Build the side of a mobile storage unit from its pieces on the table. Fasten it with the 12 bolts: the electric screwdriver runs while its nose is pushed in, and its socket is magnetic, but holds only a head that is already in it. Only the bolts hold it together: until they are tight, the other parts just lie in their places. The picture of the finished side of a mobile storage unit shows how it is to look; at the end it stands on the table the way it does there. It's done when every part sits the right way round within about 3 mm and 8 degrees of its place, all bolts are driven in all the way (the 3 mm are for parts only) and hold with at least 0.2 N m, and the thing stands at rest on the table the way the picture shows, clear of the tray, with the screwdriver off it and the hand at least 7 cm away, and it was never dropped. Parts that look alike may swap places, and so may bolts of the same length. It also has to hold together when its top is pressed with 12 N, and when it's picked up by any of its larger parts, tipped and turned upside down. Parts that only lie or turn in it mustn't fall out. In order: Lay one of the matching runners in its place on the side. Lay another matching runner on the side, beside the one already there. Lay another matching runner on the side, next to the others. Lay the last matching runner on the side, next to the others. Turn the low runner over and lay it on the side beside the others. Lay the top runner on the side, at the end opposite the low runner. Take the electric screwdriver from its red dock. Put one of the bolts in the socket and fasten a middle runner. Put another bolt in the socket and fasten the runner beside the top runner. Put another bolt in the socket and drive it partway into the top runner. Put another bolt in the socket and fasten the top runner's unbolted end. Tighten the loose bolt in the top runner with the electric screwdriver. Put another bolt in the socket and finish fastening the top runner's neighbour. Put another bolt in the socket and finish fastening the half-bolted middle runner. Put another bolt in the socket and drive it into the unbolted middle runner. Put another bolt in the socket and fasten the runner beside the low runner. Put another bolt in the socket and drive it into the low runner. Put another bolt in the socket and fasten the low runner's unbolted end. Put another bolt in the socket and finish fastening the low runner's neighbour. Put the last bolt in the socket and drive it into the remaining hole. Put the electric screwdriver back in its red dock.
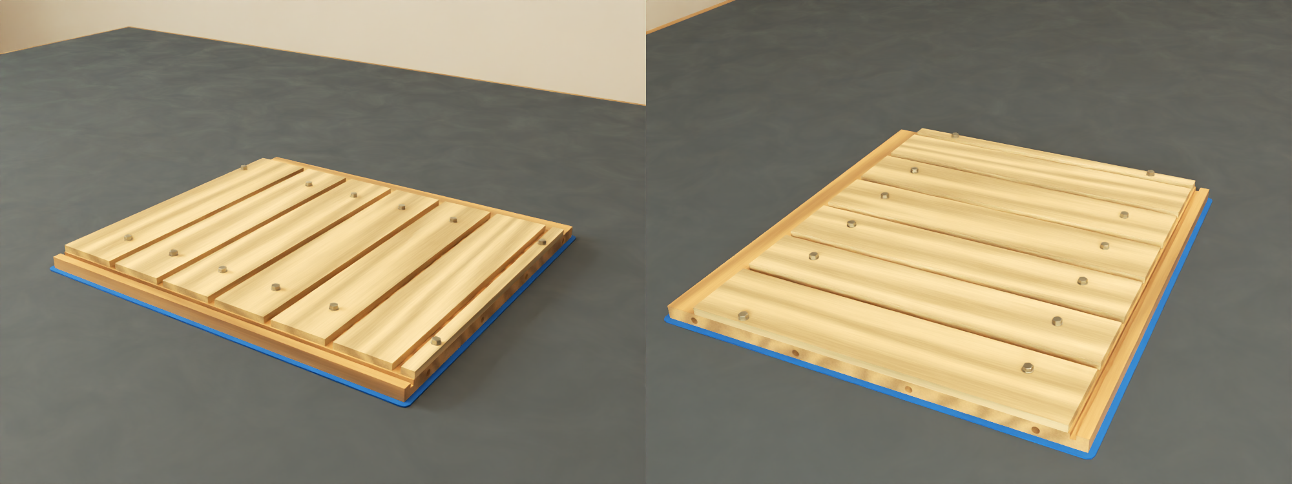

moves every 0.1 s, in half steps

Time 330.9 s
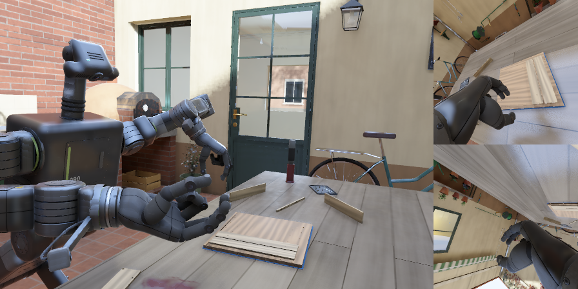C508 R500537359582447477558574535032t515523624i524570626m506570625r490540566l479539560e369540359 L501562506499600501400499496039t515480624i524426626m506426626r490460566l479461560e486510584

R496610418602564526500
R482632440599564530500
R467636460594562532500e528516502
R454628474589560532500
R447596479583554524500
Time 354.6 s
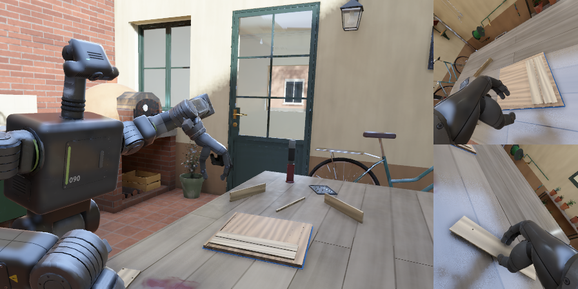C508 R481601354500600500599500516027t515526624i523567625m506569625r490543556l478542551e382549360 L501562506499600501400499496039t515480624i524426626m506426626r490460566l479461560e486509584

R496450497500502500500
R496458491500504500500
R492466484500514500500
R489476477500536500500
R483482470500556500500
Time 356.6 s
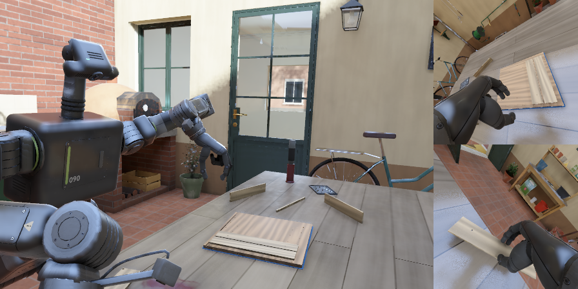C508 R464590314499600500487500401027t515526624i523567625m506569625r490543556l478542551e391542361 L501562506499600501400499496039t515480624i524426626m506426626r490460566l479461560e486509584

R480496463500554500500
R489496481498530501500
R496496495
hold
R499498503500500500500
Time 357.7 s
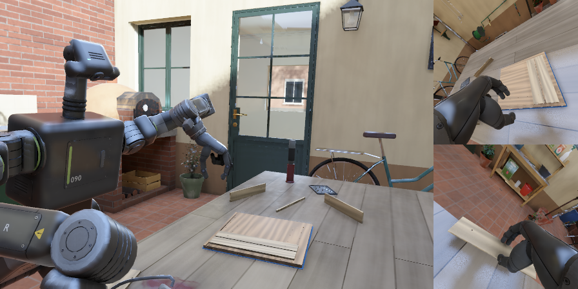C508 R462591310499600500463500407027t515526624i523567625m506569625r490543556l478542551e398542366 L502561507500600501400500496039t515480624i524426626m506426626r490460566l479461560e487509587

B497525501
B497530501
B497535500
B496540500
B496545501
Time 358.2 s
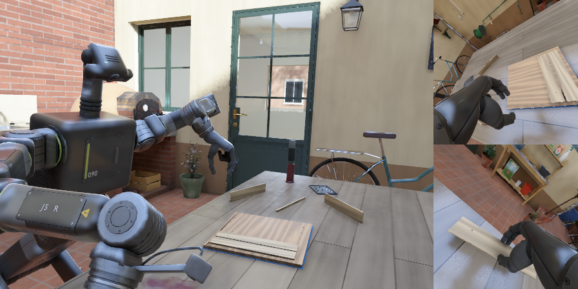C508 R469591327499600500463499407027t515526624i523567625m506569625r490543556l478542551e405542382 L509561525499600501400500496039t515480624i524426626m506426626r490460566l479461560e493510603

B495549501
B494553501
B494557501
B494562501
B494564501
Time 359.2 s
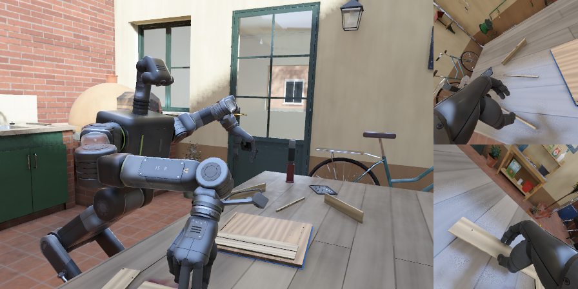C508 R496590392499600499464499407027t515526624i523567625m506569625r490543556l478542551e432542446 L534562590499600500400499495039t515480624i524426626m506426626r490460566l479461560e518509667

B493573501
B493572501
B493572501
B493571501
B493569501
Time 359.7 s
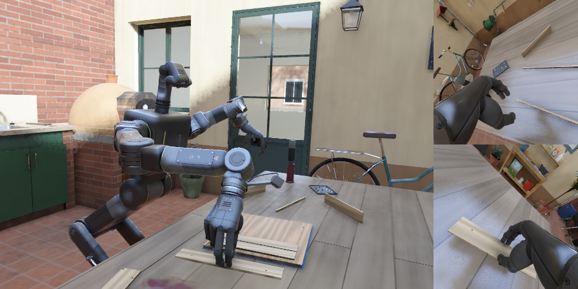C508 R512590429499600499464499407027t515526624i523567625m506569625r490543556l478542551e447542483 L549562628499600500400499495039t515480624i524426626m506426626r490460566l479461560e532509705

B493568501
B493565501
B494562501
R497498499 B494559501
B494555501
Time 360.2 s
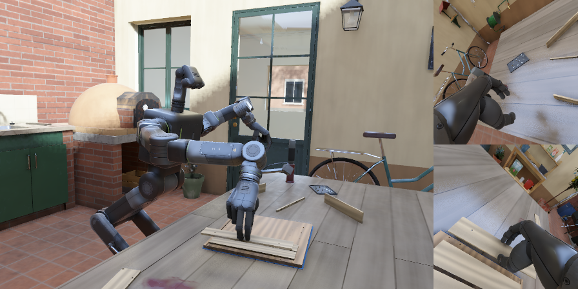C508 R525590463499600499464499407027t515526624i523567625m506569625r490543556l478542551e460542516 L562562661499600500400499495039t515480624i524426626m506426626r490460566l479461560e545509738

B495551501
B496547501
B496542500
B496536500
B497532500
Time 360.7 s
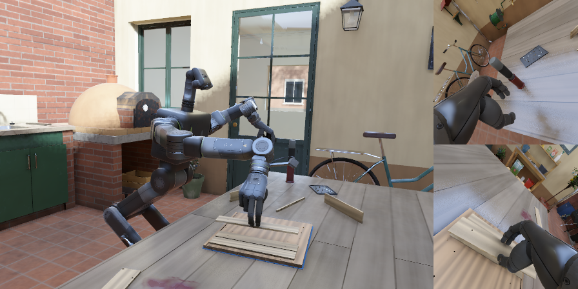C508 R535590486499600499464499407027t515526624i523567625m506569625r490543556l478542551e470542539 L571562685499600500400499495039t515480624i524426626m506426626r490460566l479461560e554509762

B497526501
B498521501
B499515500
B499510500
hold
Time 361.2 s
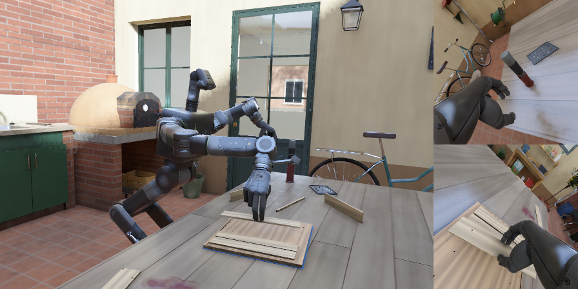C508 R539590496499600499464499407027t515526624i523567625m506569625r490543556l478542551e474542549 L575562694499600500400499494039t515480624i524426626m506426626r490460566l479461560e557509772

hold
hold
hold
hold
hold
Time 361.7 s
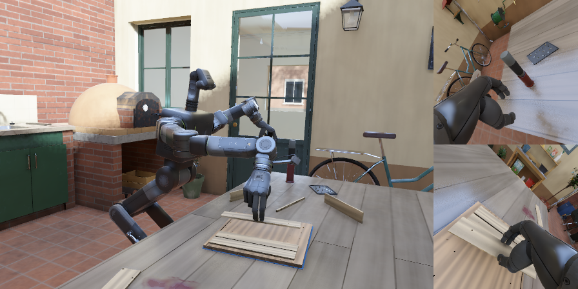C508 R539590496499600500465499406027t515526624i523567625m506569625r490543556l478542551e474542549 L575562694499600501400499494039t515480624i524426626m506426626r490460566l479461560e557509772

hold
hold
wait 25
R498504501
R499518498500502500500
R499528498500504500500
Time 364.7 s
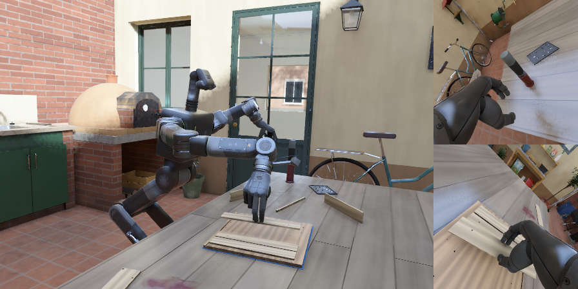C508 R539592496499600500464499407027t515526624i523567625m506569625r490543556l478542551e474543550 L575561695499600500400499494039t515480624i524426626m506426626r490460566l479461560e557509772

R501532497500504500500
R501532497500504500500
R499532498500504500500
R498526501499504498500
R498512501
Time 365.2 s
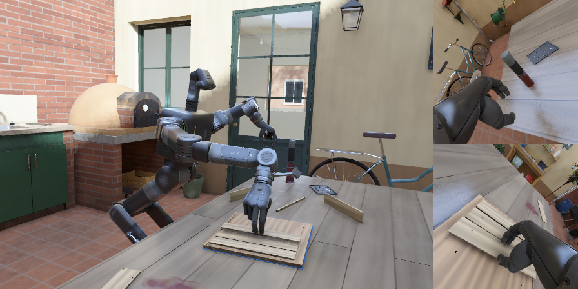C508 R539601495499600500461500408027t515526624i523567625m506569625r490543556l478542551e476547551 L575562694499600500400499494039t515480624i524426626m506426626r490460566l479461560e557509772

hold
hold
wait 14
R496498502
R496500500
hold
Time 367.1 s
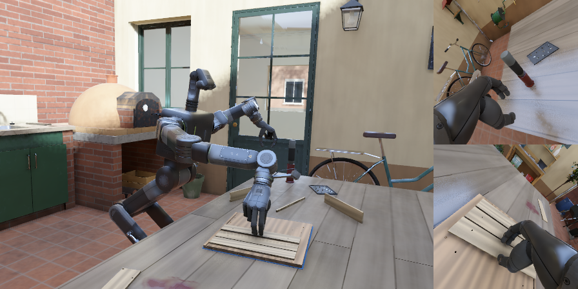C508 R539602495500600500460500408027t515526624i523567625m506569625r490543556l478542551e476547551 L575562694499600500400499494039t515480624i524426626m506426626r490460566l479461560e557509772

R498500501
R499500503
R496500502
R498500501
hold
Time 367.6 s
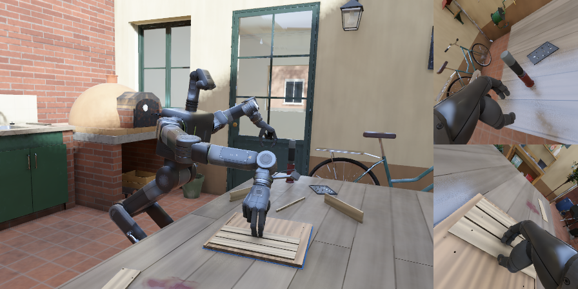C508 R539603495500600500460500408027t514526624i523567625m506569625r490543556l478542551e476547551 L575562695499600500400499494039t515480624i524426626m506426626r490460566l479461560e557509772

R501500502
R501500502
hold
R500500504
hold
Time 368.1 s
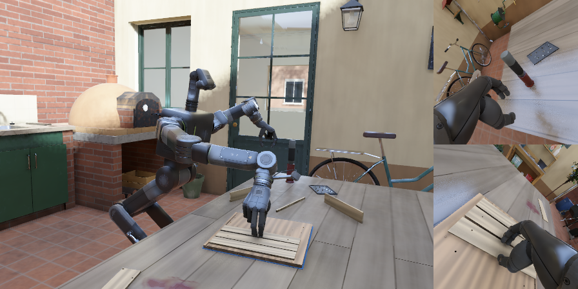C508 R539603495500600500460499408027t515526624i523567625m506570625r490543556l478542551e476548551 L575562695499600500400499494039t515480624i524426626m506426626r490460566l479461560e557509772

hold
R498498501
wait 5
Re508562516
hold
hold
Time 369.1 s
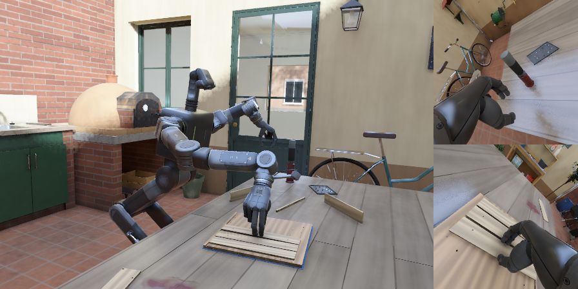C508 R539603495500600500460500408027t514526624i523567625m506569625r490543556l478542551e477554552 L575561695499600500400499494039t515480624i524426626m506426626r490460566l479461560e557509772

R495502498t502513497
hold
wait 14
R497500499
R497500499498498501500
Ri499495499
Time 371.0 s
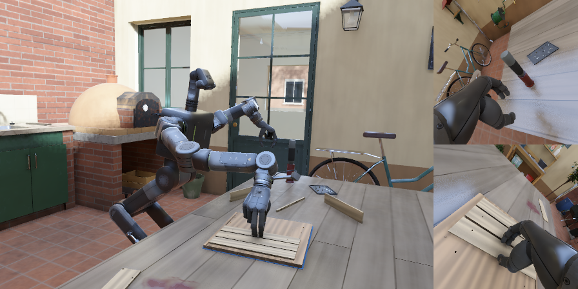C508 R539603495500600500461499408027t514526624i523566625m506569625r490543556l478542551e477555553 L575562695499600500400499494039t515480624i524426626m506426626r490460566l479461560e557509772

R497498499500498500500
R496500497
R499500498
hold
R501500502
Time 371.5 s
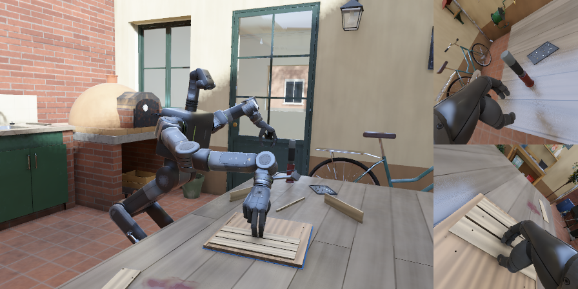C508 R539603495500600500461500408027t514526624i523566625m506569625r490543556l478542551e477555553 L575562695499600500400499494039t515480624i524426626m506426626r490460566l479461560e557509772

hold
R499500503
R497500504
hold
R496500502
R496500502500502500500
R498500501
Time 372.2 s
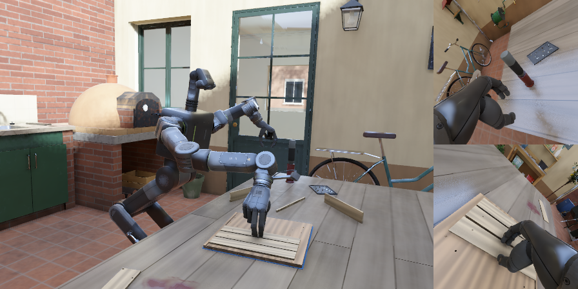C508 R539603495500600500461499408027t515526624i523566625m506569625r490543556l478542551e476556553 L575562695499600500400499494039t515480624i524426626m506426626r490460566l479461560e557509772

hold
hold
hold
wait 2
Re517552521
hold
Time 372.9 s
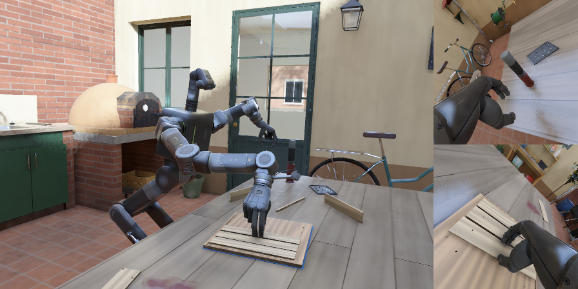C508 R539603495500600500461500408027t514526624i523566625m506569625r490543556l478542551e478558554 L575562695499600500400499494039t515480624i524426626m506426626r490460566l479461560e557509772

hold
Rt502515496i500493499m500491498
Ri500495499
Rt499489503i501504501m500501501r500498507l501497506
Rt498487504i501505501m500502501l501498506
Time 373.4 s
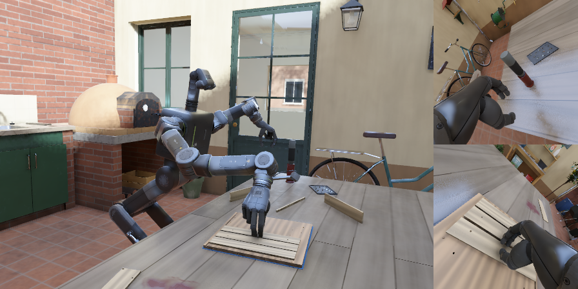C508 R538603494500600499461499408010t516538621i523563624m506565624r490542558l478541553e478562555 L575561694499600500400500494039t515480624i524426626m506426626r490460566l479461560e557509772

Ri501506501m500502501l500499505
Rt499491503i500502501m500501501r500499504l500499504
Rt499491502
Rt499491502i500499500m500499500
Rt499491502r500500501
Rt500491502
Rt500491502
hold
Rt500492501
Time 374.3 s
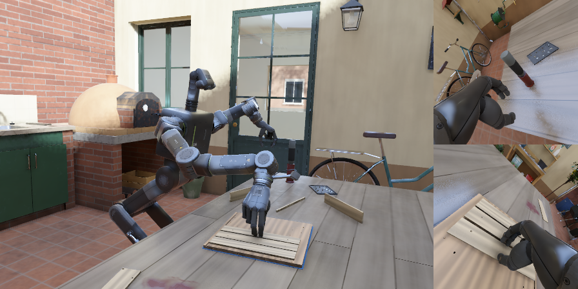C508 R538602494500600500461500408024t515528625i524567625m506567626r490540566l479539560e478562555 L575562695499600500400499494039t515480624i524426626m506426626r490460566l479461560e557509772

hold
hold
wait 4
Rt500489500i500505500m500505500
Rt500486500i500507500m500507500
Rt500491499m500507500
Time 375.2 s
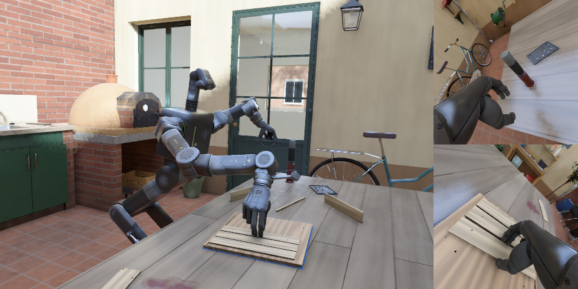C508 R539603495500600500461500408040t515515625i524571625m506569624r490540566l479539560e479562555 L575562695499600500400499494039t515480624i524426626m506426626r490460566l479461560e557509772

Rt500501500m500507501
Rt500506500i500504501
Ri500504500
Ri500505500
hold
Ri500505501
hold
Ri501505501
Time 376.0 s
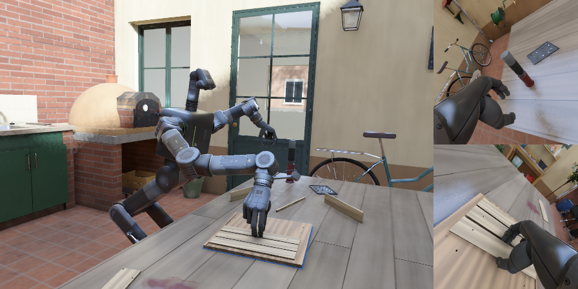C508 R539603495500600499461499408039t515519625i523572625m506574625r490540566l479539560e479562555 L575562695499600500400499494039t515480624i524426626m506426626r490460566l479461560e557509772

Ri501506501
hold
hold
Rm501501501
Ri501507501
hold
hold
Ri501507501
hold
Ri501508501m500501500
hold
hold
Rm499500500
Ri501509500
hold
hold
hold
hold
Ri502509501m501499500
hold
hold
Ri501509502
hold
hold
Ri502510501
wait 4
Ri502510500
hold
hold
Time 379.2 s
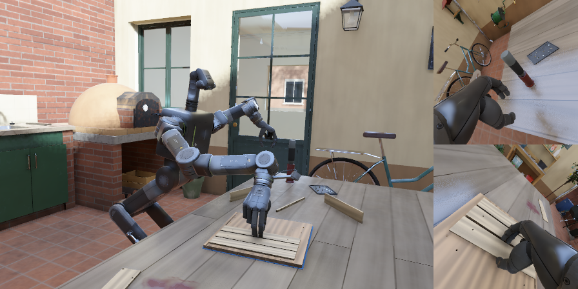C508 R539603495499600499461499408039t515519625i524573625m507573625r490540566l479539560e479562555 L575562695499600500400499494039t515480624i524426626m506426626r490460566l479461560e557509772

Ri501511501
hold
Re498492496
Re495480489
R496502495e491472486
Re494470487
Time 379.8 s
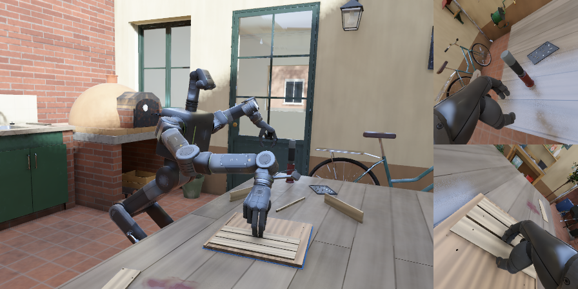C508 R539603495500600499461499408039t515519625i523574625m507573625r490540566l479539560e478559554 L575562695499600500400499494039t515480624i524426626m506426626r490460566l479461560e557509772

Re495468489
Ri502510501e495466489
Re497466490
Ri503510500e498466492
Re499466494
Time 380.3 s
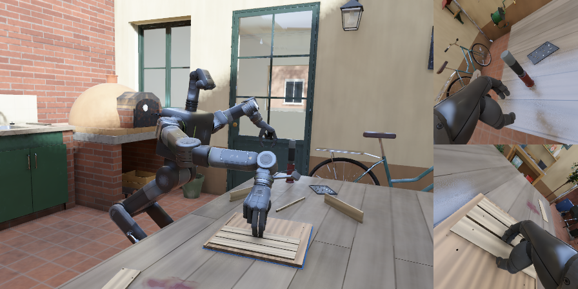C508 R539603496499600499461499408039t515519625i523574625m507573625r490540566l479539560e477550551 L575562695499600500400499494039t515480624i524426626m506426626r490460566l479461560e557509772

Re502466495
Re503468496
Ri502510501e504468498
R496500495500500500500e506466499
Re507466501
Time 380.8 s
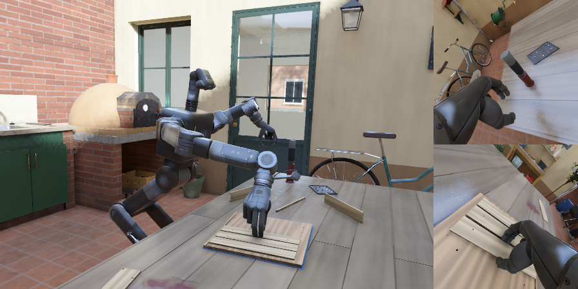C508 R539603495499600499461499408039t515519625i524574625m507573625r490540566l479539560e477541551 L575562695499600500400499494039t515480624i524426626m506426626r490460566l479461560e557509772

Re508468503
Ri502510502e511468504
Re512468506
Re512472506
hold
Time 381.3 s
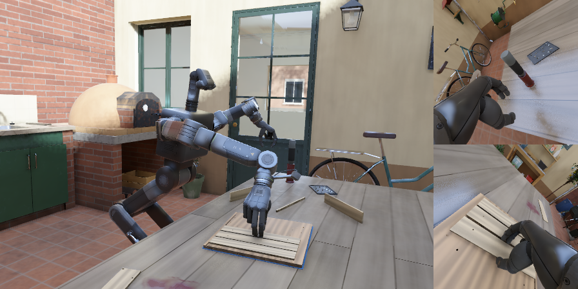C508 R539603495499600499461499408039t515519625i524574626m507573625r490540566l479539560e480533552 L575562695499600500400499494039t515480624i524426626m506426626r490460566l479461560e557509772

Ri501511501
hold
Ri501511500
hold
hold
Ri502510500
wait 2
Ri502510501
R494484496
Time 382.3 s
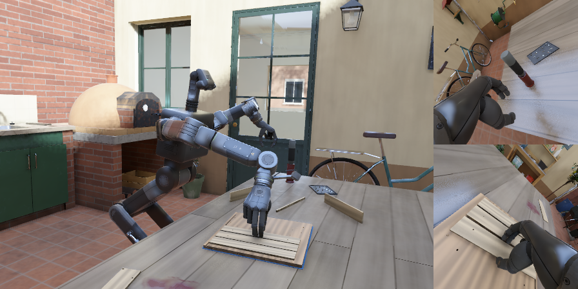C508 R539603495499600499461499408039t515519625i524574625m507573625r490540566l479539560e480533552 L575562695499600500400499494039t515480624i524426626m506426626r490460566l479461560e557510772

R493460495
R496448502i500499500
R497450512t500502500i499500500m499499500
R501462524500482500500t500504500i498494500m499497500e472470493
R506472535500456500500i499490500m500497500
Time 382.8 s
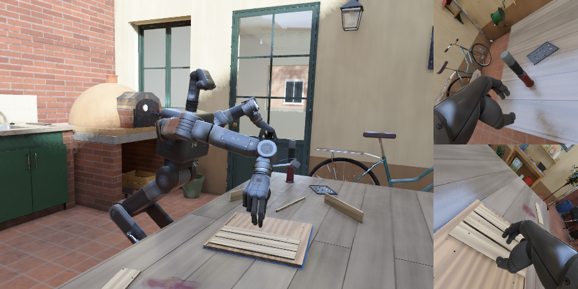C508 R539593496500600499462499407042t515520625i525581626m506573625r490540566l479539560e475527551 L575561694499600500400499494039t515480624i524426626m506426626r490460566l479461560e557509772

R507480546500440500500t500506499i499496499m500497499l500500499
R507488552501436502500t501519495i499492498m500491497r500501498l500500498
R510492557500436500500t500499500i500500499m500501500r500500499l500500499e443490488
R511496559500434500500i500496500m500502501r500500501l500500501
R507496561502434499500
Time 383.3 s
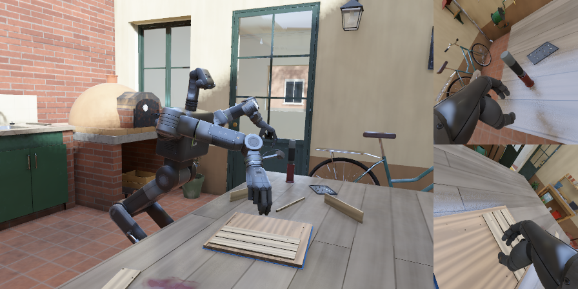C508 R541590509499600499516499401025t516530623i523572625m506568624r490540565l479539558e459523547 L575561694499600500400499494039t515480624i524426626m506426626r490460566l479461560e557509772

R506498557502434499500r500500501
R507494556502434499500t500499500
R508494558500434500500e462500496
R508492558500434500500
R508492558500434500500
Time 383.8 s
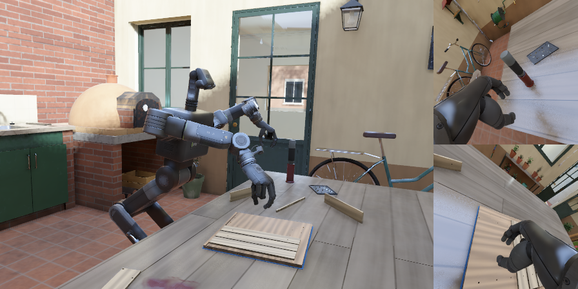C508 R544590524499600498569499428032t515523624i523570625m506570625r490540566l479539560e448524545 L575562694499600501400499494039t515480624i524426626m506426626r490460566l479461560e557509772

R507492556502436499500
R506490559502436499500
R508492558501434502500
R510494557501434502500e506500499
R510496557500434500500
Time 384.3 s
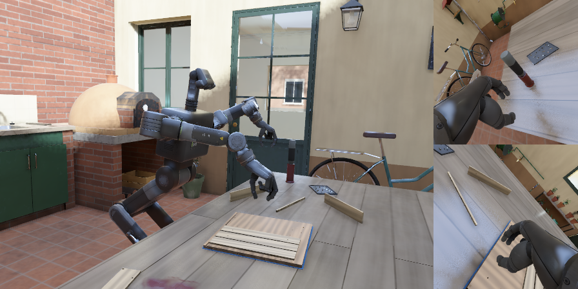C508 R546588539499600499598501479032t515523624i523570625m506570625r490540566l479539560e446525545 L575561694499600500400499494039t515480624i524426626m506426626r490460566l479461560e557509772

R507494556500434500500
R506496557500434500500
R506496557502434499500
R506496557500434500500
R506494559500434500500e542504504
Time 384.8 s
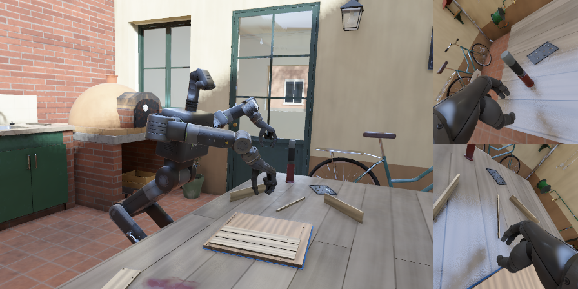C508 R549587555500600499590501543032t515523624i523570625m506570625r490540566l479539560e451529545 L575561694499600500400500494039t515480624i524426626m506426626r490460566l479461560e557509772

R507492561500432500500
R506492562500432500500
R505498560501434502500
R508496558501436502500e562504512
R509494560500434500500
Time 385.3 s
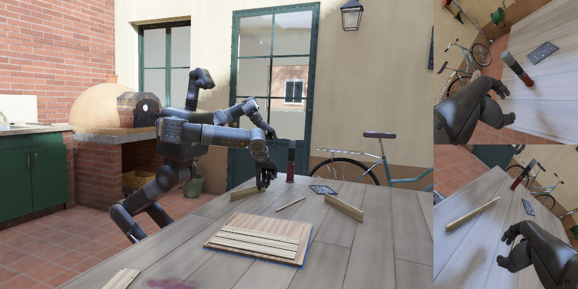C508 R551586571500600499550501587032t515523624i523570625m506570625r490540566l479539560e465530547 L575562694499600500400499494039t515480624i524426626m506426626r490460566l479461560e557509772

R508492558500434500500
R508492558500434500500
R509494560500434500500e575498530
R510496557500436500500
R511494555500436500500
